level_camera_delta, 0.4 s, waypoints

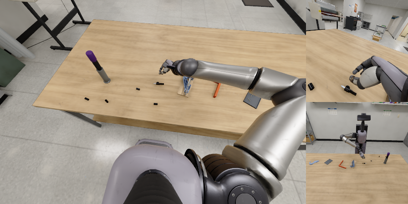R 42 443 405, -57 82 5, 9 0 100, 0, tips 13 30 103, 14 48 104, 5 37 60, -9 34 54. Base. Head 8 64. Camera 572, 0 90 44, 100 0 0

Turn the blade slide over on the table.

R549585520501499517511t500493501i499507502m500500503r500500502 B500500500
